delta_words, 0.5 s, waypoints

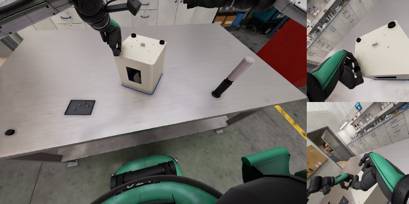R 77 80 421, -94 26 -21, -24 -8 97, 20, tips 17 22 107, 17 71 108, 7 44 74, -10 40 66, -21 39 59. L -129 252 395, 0 100 0, 4 0 -100, 9, tips 18 -29 107, 18 -63 108, 6 -44 68, -10 -41 60, -21 -41 55. Base. Camera 441, 4 85 53, 100 -5 0

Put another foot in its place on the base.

R right 0t500500500i500500500m500500500r500500500l501500500 L down 3 close 3t500498499i500505498m500500500r500500501l500501501 B500500500
